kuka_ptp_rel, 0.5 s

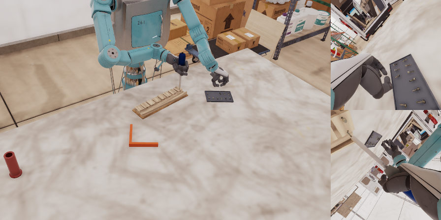R joints 60 21 -98 111 -40 -77 6, 514 -10 176, 94 -33 -4, 33 94 -2, 0, tips 37 63 103, 19 34 73, 5 33 72. L joints 52 7 -43 66 -3 -109 104, 569 206 43, 0 -1 -100, -21 -98 1, 0, tips 18 -36 106, 19 -58 108, 6 -44 74. Torso joints 291. Base. Camera 1548 -922 1060, -61 47 -64, 57 82 6

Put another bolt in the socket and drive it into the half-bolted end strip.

R: PTP_REL {A1 -0.34, A2 -0.07, A3 -0.15, A4 -0.45, A5 -0.45, A6 0.17, A7 0.34}
L: PTP_REL {A1 0.03, A2 -0.02, A3 0.00, A4 -0.08, A5 0.00, A6 0.03, A7 -0.01}
